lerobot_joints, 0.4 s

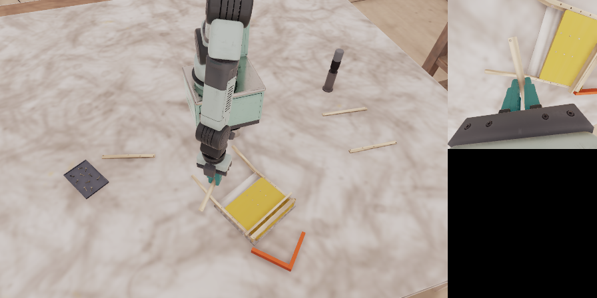R joints 6 37 -13 131 32 15 -9, 338 -133 124, 0 0 -100, 63 78 0, 14. Camera 901 -280 1010, -59 19 -78, 30 95 0
{"j1.pos": 5.7, "j2.pos": 36.6, "j3.pos": -13.1, "j4.pos": 131.2, "j5.pos": 32.2, "j6.pos": 15.0, "j7.pos": -8.6, "grip.pos": 15}

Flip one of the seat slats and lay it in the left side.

{"j1.pos": -8.1, "j2.pos": 38.9, "j3.pos": -16.7, "j4.pos": 130.6, "j5.pos": 42.2, "j6.pos": 15.6, "j7.pos": 4.7, "grip.pos": 9}
